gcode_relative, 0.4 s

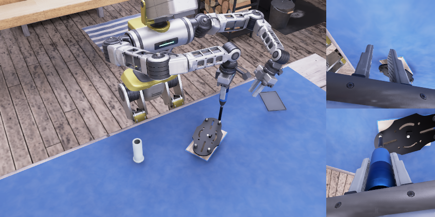R 387 130 985, 1 0 -100, 57 -82 1, 34. L 351 346 882, -10 -45 -89, 98 -22 0, 26. Base. Camera 1171 -601 1854, -65 36 -68, 48 88 0

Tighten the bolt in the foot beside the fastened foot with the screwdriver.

T1 G91 G1 X2.1 Y0.8 Z-5.8 A0.0 B0.0 C-1.7 S0.4
